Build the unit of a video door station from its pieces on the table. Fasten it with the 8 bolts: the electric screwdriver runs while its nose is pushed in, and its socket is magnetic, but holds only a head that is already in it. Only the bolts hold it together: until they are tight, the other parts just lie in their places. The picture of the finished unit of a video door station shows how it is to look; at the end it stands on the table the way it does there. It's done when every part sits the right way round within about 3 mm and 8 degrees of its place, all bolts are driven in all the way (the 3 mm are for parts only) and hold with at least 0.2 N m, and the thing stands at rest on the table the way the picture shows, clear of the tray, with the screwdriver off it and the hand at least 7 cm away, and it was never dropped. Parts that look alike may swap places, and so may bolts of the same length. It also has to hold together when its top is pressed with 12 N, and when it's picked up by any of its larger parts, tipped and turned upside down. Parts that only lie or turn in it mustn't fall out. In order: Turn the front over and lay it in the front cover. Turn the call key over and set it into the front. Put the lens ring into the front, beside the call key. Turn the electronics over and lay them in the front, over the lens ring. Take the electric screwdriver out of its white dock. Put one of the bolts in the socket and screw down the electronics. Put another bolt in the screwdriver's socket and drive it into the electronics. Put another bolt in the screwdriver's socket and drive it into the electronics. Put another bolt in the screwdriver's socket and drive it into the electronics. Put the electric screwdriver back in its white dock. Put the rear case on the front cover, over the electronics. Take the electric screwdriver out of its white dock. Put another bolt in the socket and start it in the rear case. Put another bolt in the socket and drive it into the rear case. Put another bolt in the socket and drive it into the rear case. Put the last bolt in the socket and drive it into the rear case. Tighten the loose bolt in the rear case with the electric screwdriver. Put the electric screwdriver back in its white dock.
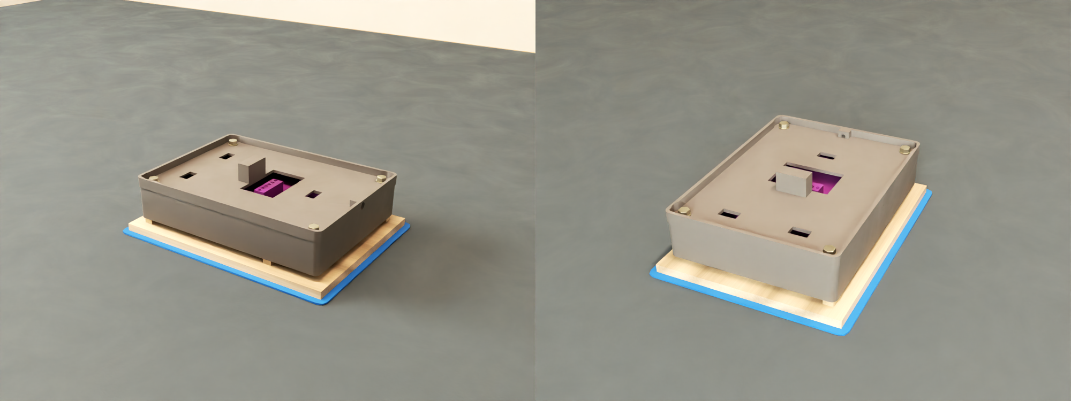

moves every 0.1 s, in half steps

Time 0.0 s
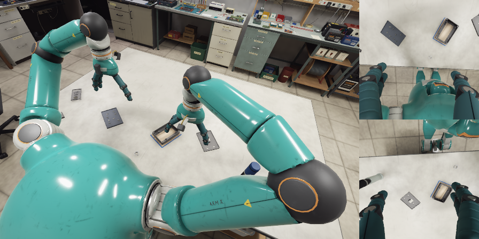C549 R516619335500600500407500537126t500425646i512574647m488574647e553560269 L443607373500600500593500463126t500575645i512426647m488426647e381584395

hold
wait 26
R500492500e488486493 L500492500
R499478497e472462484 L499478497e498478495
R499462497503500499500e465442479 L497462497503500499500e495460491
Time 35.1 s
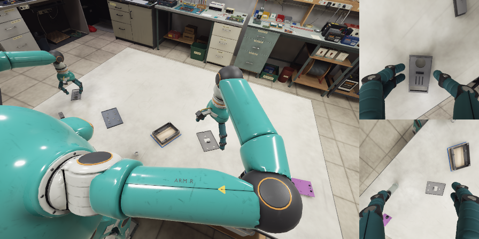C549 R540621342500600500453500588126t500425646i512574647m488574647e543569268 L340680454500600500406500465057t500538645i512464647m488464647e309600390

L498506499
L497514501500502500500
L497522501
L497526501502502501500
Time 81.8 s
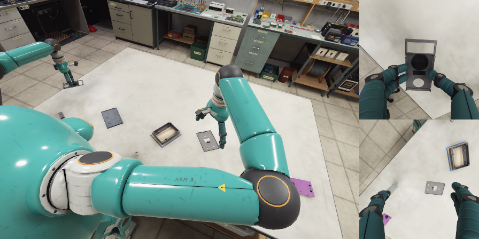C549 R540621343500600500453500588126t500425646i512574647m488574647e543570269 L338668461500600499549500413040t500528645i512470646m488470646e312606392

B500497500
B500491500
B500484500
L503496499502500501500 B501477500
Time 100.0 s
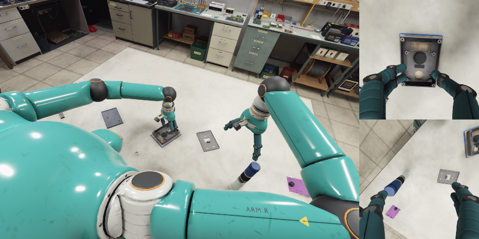C549 R567621333500600500453500588126t500425646i512574647m488574647e570570258 L497678389500600499433501574051t500534646i512467647m488466647e423613380

Lt500523504i500479503m500478503
Lt500533500i500467500m500467500
Lt500529497i500470497m500470497
Li500480497
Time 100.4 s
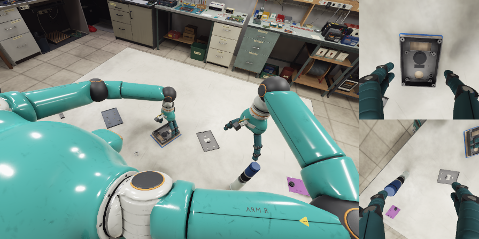C549 R567621333500600500453500588126t500425646i512574647m488574647e570570258 L497678389500600499433501574114t500566648i512435649m488435649e423613380

Lt500510498m500491498
hold
Lt500501500
Lt500499500
hold
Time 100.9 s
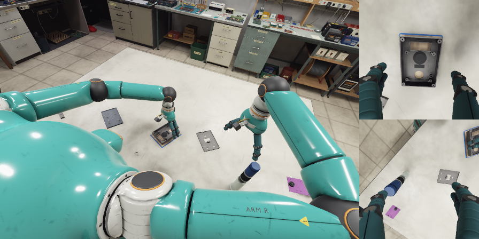C549 R567621333500600500453500588126t500425646i512574647m488574647e570570258 L497678389500600499433501574126t500575646i512426647m488426647e423613380

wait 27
Lt500497500i500503500m500504500
L488498502502504501500t500495500i500505500m500505500
L474496504504508502500t500493500i500507500m500507500
L454496507505516504500t500489499i500510499m500510499
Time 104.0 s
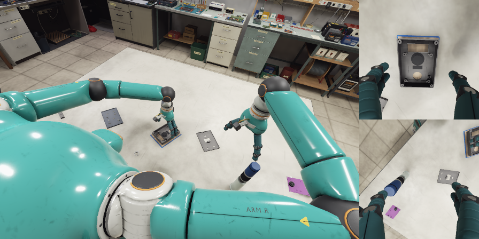C549 R567621333500600500453500588126t500425646i512574647m488574647e570570258 L495677389500600501435499576121t500570646i512432647m488432647e420613382

L435494510506522507500t500499500i500501500m500501500
L417492511507528509500t500496501i500503501m500503501
L408492512508532512500t500495501i500503501m500504501
L404494512509532515500t500491501i500507501m500507501
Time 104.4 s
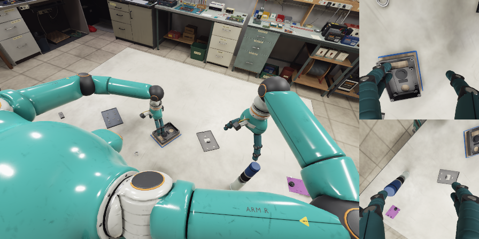C549 R567621333500600500453500588126t500425646i512574647m488574647e570570258 L477676392494600507452491587109t500563647i512437648m488437648e406612388

L402496511509532515500t500496500i500503500m500503500
L401496513507534514500t500496500i500504500m500504500
L401498513506534516500t500498500i500502500m500502500
L403498514506532518500t500496500i500504500m500504500e433474511
